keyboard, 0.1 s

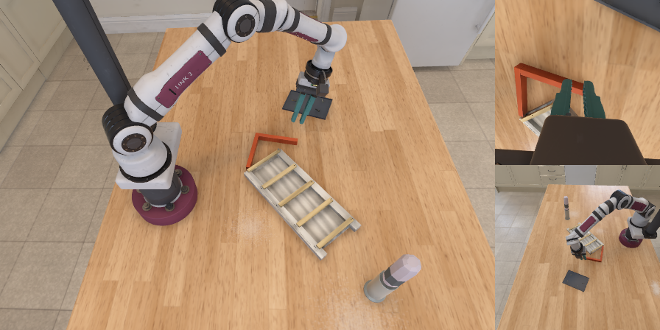R 112 661 619, -26 95 -15, 96 25 -11, 14. Camera 1489, -5 82 57, 100 6 0

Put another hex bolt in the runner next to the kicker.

> d11 f1 w14 i5 q1 l1
